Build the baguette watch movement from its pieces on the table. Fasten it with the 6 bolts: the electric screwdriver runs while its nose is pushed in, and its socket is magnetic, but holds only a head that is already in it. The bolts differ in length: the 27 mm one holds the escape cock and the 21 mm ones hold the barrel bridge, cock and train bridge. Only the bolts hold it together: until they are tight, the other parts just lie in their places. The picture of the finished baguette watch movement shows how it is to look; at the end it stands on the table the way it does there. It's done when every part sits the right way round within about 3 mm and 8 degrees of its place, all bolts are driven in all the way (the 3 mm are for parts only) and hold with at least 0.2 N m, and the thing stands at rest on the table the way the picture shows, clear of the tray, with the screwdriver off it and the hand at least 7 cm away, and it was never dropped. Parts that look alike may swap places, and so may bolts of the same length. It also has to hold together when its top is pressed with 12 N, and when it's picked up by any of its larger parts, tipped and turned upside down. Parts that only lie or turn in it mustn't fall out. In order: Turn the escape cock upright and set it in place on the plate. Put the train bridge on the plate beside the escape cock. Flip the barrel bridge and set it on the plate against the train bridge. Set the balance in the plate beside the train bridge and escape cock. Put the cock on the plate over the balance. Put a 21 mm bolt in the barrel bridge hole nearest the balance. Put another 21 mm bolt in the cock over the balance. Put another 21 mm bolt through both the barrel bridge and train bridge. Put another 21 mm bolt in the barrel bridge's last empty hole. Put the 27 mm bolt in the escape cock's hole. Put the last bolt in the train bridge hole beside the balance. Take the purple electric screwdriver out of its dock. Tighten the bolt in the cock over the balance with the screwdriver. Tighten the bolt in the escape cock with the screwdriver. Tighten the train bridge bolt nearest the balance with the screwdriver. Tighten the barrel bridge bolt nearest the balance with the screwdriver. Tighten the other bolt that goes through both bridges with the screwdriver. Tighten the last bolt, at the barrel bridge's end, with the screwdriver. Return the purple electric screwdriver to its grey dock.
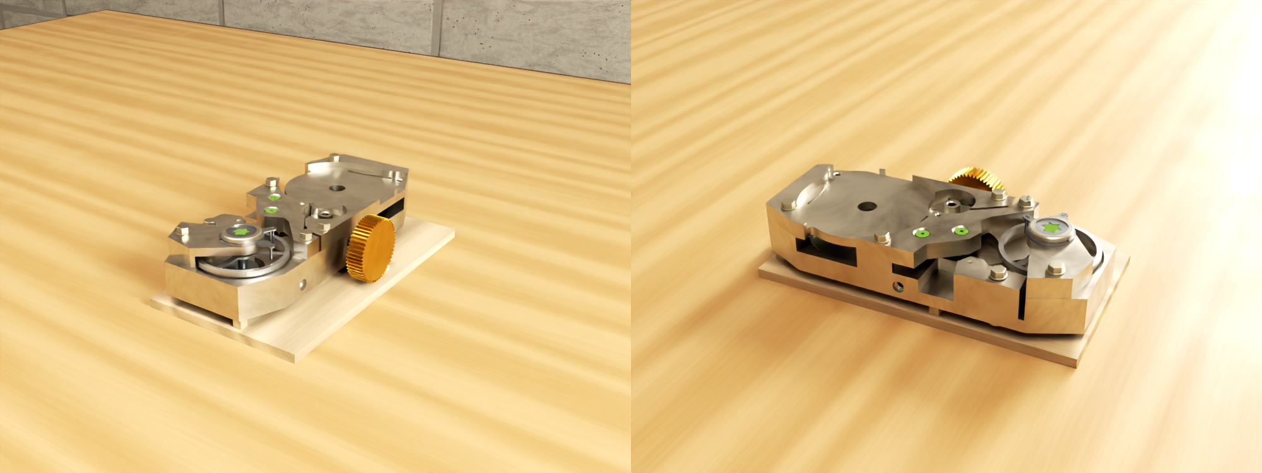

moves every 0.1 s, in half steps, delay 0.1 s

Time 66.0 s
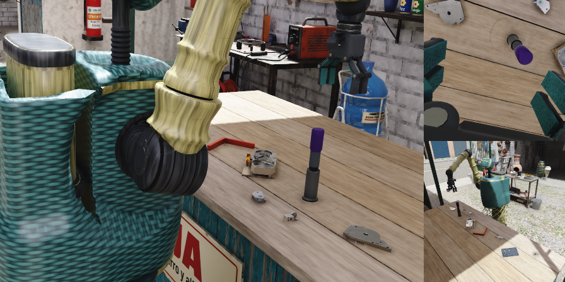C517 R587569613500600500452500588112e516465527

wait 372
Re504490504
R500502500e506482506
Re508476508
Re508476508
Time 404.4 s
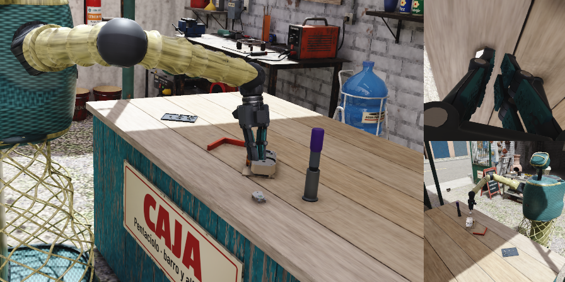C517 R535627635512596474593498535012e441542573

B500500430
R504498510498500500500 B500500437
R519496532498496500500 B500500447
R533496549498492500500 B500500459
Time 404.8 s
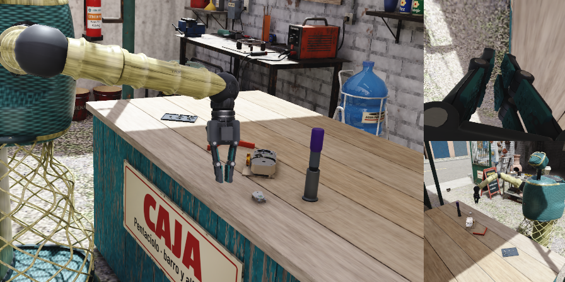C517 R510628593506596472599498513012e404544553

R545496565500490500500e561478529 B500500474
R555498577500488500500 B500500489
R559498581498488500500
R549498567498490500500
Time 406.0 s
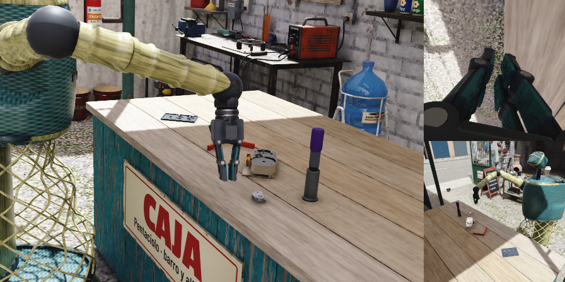C517 R515628600507596472598498518012e412535559

R500500498500500500540
R502502498502492500540
R506502506502478500540
R508498514502468500528
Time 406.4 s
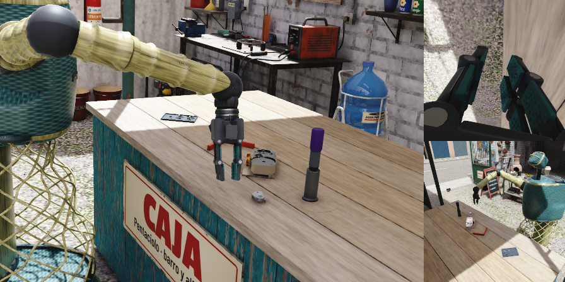C517 R515628600507596472598498520044e412535559

R510498516502462502500
R510498514502462502500
R510500512502462500500e494510494
R510500514502462500500
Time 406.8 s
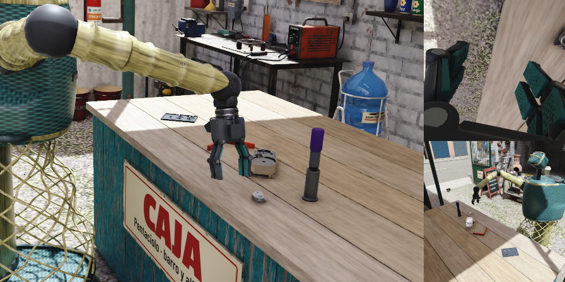C517 R518628603513596476590499544072e411535558

R510500514502462502500
R512498514502462502500
R512498514502462502500
R510498514504462502500e496510496
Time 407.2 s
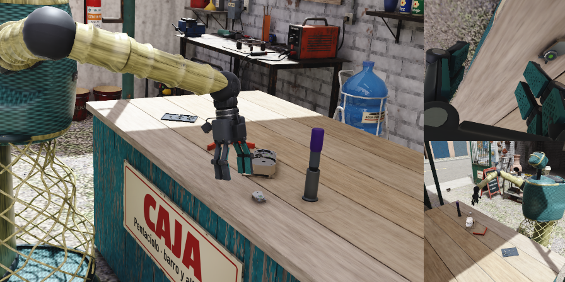C517 R520628606518597482573499568072e411536558

R510498514504462502500
R510500512502462502500
R510500514502462502500
R510500514502462502500
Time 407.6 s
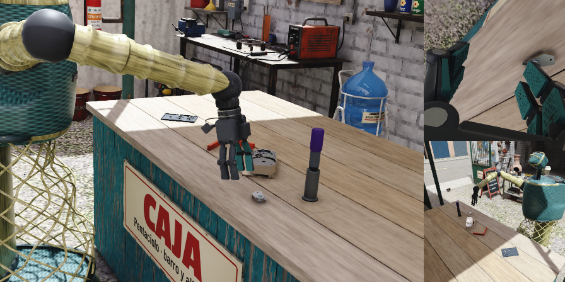C517 R522628608520597490551499586072e410537557

R510500512500462502500
R510500512500462502500e504508500
R510498514502462502500
R510498514502462502500
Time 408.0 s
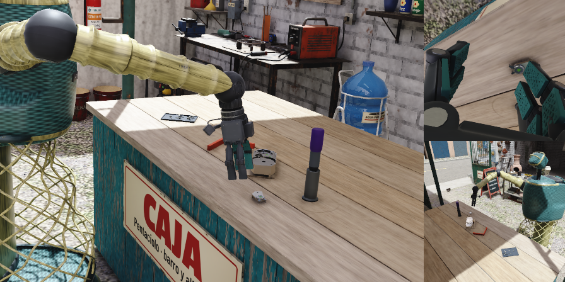C517 R525628611520598496524499597072e411538558

R510500512500462502500
R510500514500462502500
R510500514500462502500e512506506
R510498514500462502500
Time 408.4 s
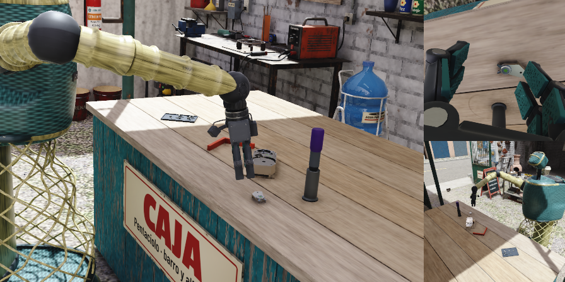C517 R527628613519598502496498600072e413538559

R510498514500462502500
R510500514498462502500
R510500514498462504500e518506508
R510500512498464504500
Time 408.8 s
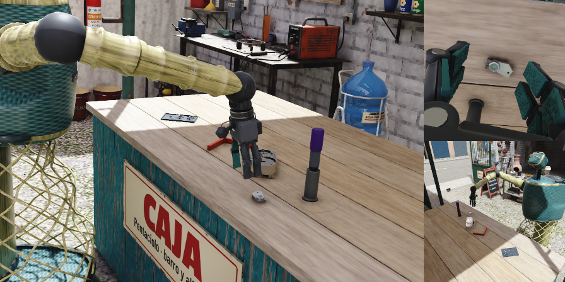C517 R529628616516599507468499595072e416538560

R510500512498464502500
R510500514498462502500
R510498514500462502500
R510498512498462502500
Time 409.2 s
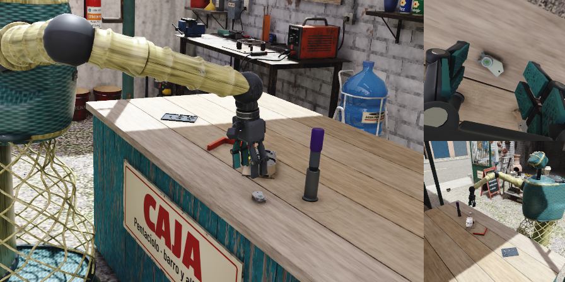C517 R532628619511599509443499582072e421539563

R510498512498462502500e518508512
R510500514498462502500
R510502512498462502500
R510500512498462500500
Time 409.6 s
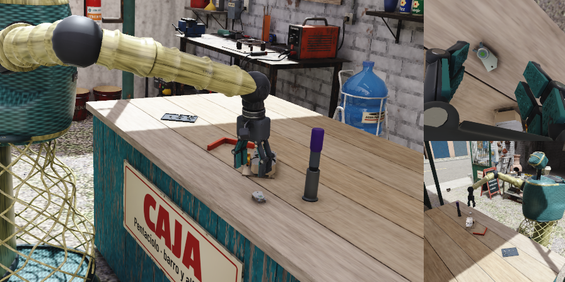C517 R534629621506599511422498562072e425540565

R510502514498462500500
R510504512496462500500e520506514
R510506512496462500500
R510510512496462502500
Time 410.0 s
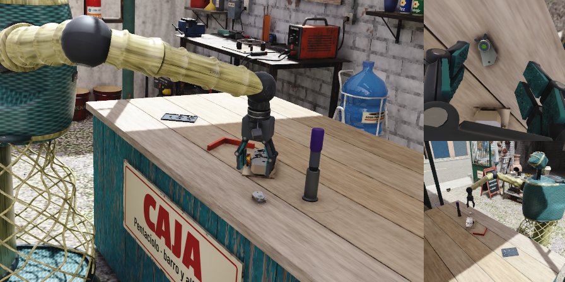C517 R536629623503599510407499537072e429541568

R510510512498462500500
R510516512498464500500
R510526512496464500500e522516514
R508534510496470500500
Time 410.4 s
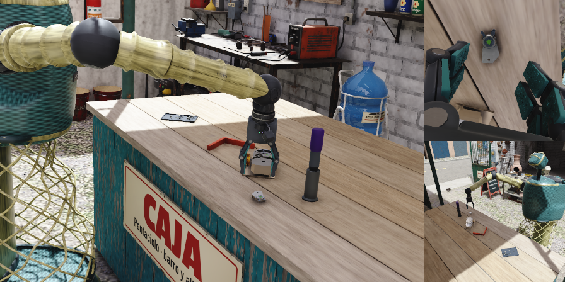C517 R538632626500600509401499510072e434542572

R506538506498480500500
R502528504
R500510502
R500500502500500498500
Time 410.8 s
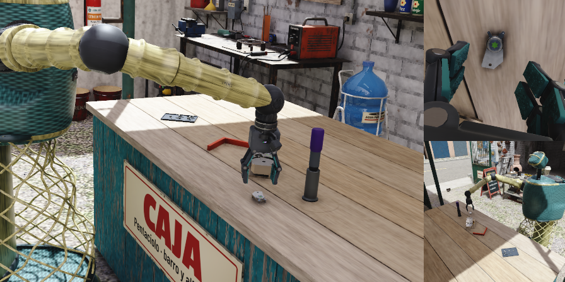C517 R540639627498600507400498494072e437545574

hold
hold
hold
hold
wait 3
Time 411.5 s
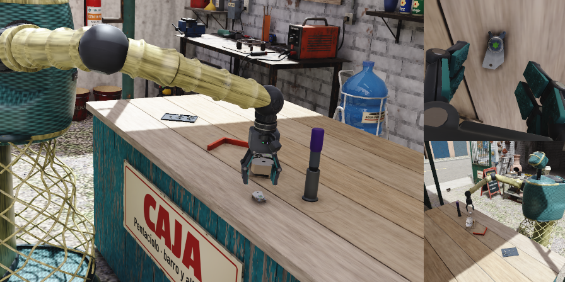C517 R540639627499600507400499494072e437545574

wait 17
R498502502500500500474
R498512512
R498524522500502502500
R498536526498504502500
R496542524e514520510
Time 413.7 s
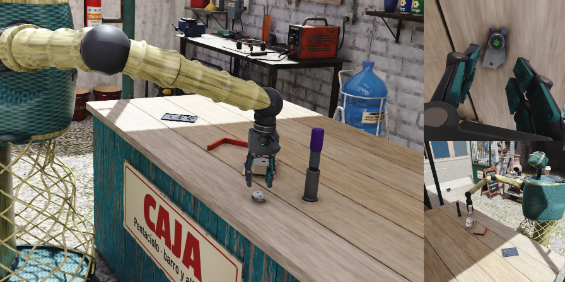C517 R540642629498600507400498494046e439546575

R496536514500502500500
R498524506
R500510502
hold
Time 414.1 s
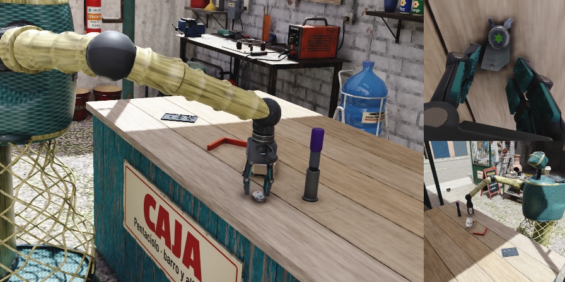C517 R539650632498600506400498496046e441549576

hold
hold
hold
hold
hold
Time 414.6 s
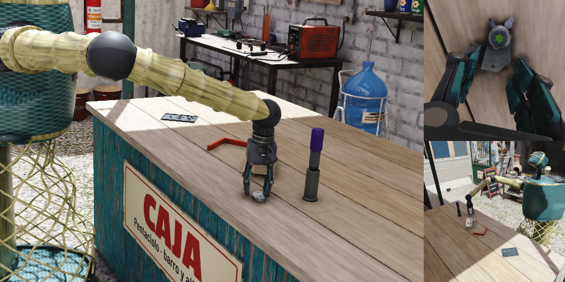C517 R539650633498600506400498496046e441549577

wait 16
R500500502500500500472
hold
hold
R498500500
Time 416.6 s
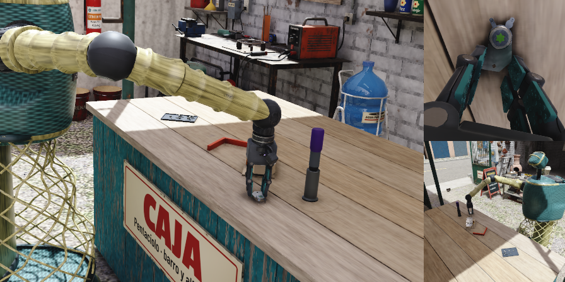C517 R539650633498600506400498496031e441549577

hold
hold
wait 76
R500490502
R500476502
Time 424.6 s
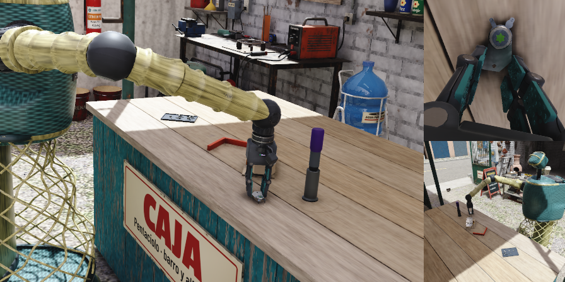C517 R539650633498600506400498496031e441549576

R502454508500504500500
R504432518500508500500e496472502
R511430534498518500500
R517448554498528500500
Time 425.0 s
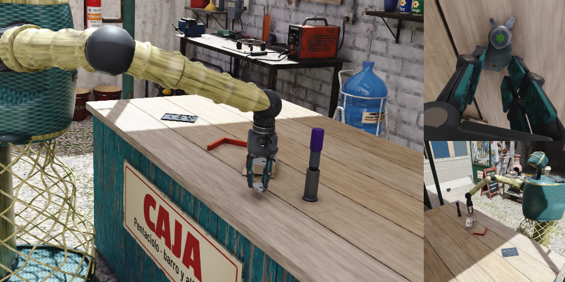C517 R540641634498600507400498499031e440545576

R519472568498534500500e533480535
R521488574498536500500
R519496572498538500500
R519498572498538500500e535492545
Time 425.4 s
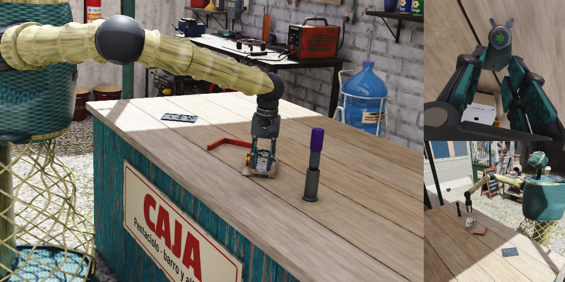C517 R544634647500600506403498523031e446540584

R519496572500536498500
R519496572500536498500
R519494570498536500500e535488549
R517496572498536500500
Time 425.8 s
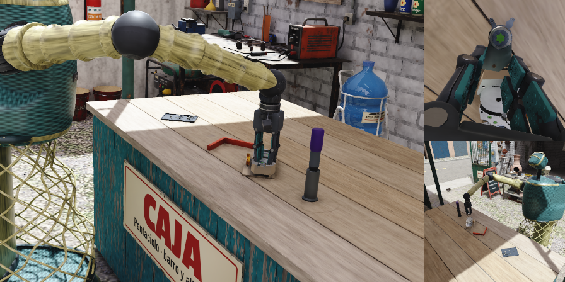C517 R548634662501600505413499549031e454538594

R519496572498536500500
R517496572498538500500e533492557
R519496572500538500500
R519498572500536500500
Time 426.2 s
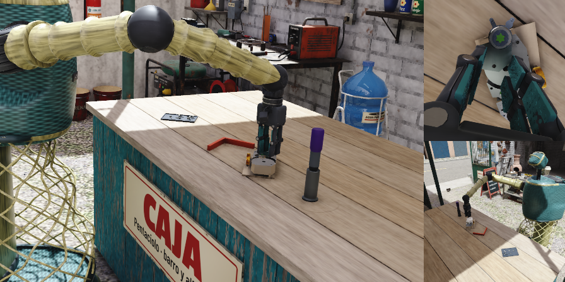C517 R552633678502600503429499571031e461536606

R519498572498536500500e531494561
R519498570498536500500
R519500570500538500500
R519502570500538500500e527502566
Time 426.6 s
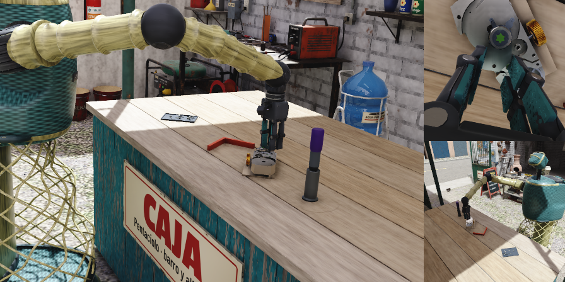C517 R556633693502600502451499587031e468535619

R519506572498536500500
R517510570498534502500
R515516556500528500500e521514554
R509522534500518500500
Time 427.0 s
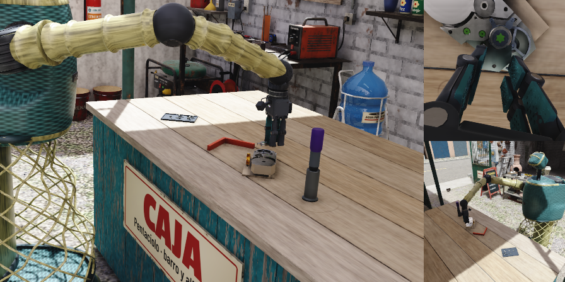C517 R560635708501600500477500597031e474535634

R504520512
R500510502
hold
hold
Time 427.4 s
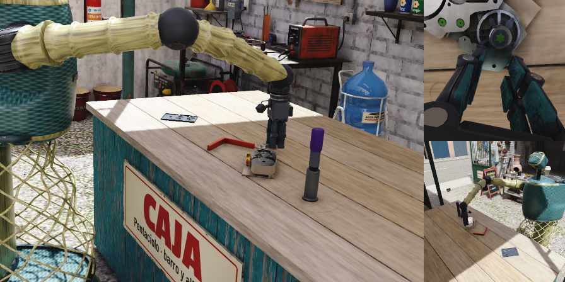C517 R562639712501600500485500599031e476538639

hold
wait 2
R500500502500502500500
hold
R500498500500500500500
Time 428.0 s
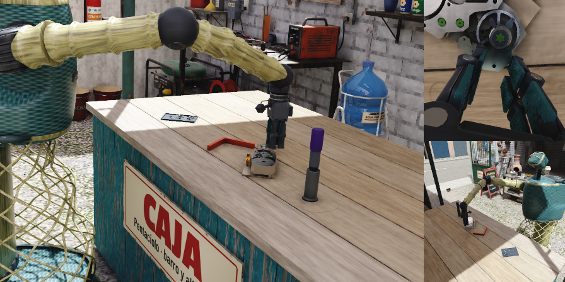C517 R562638712501600500485500599031e476538639

hold
hold
hold
hold
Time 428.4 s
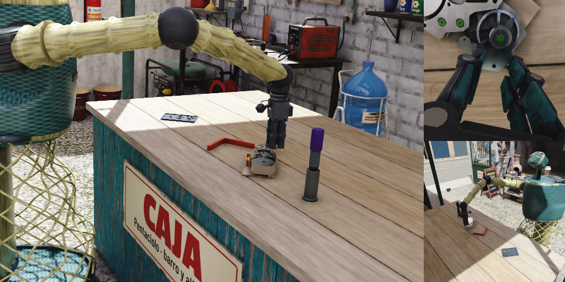C517 R562638712501600500485500599031e476538639

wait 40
R498500502500498498500
R498502502502496494500
R498502502502492490500
R498502502502490490500
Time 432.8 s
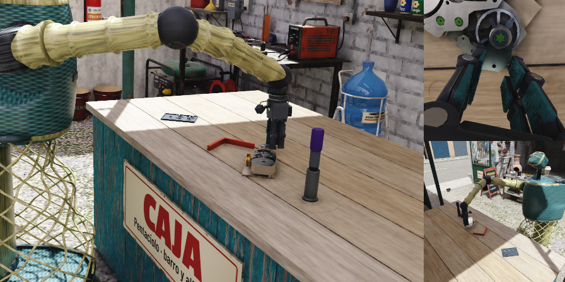C517 R561639713504600501483500599031e475537638

R496502502502492492500
R498504500
R500504498
R500504500
